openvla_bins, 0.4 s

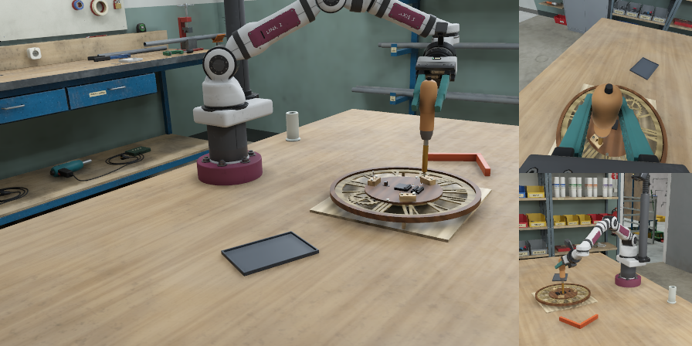R 346 -141 1071, -36 75 -56, -89 -10 44, 34. Camera 428, -6 -95 -31

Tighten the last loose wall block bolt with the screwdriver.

129 131 129 128 128 128 1
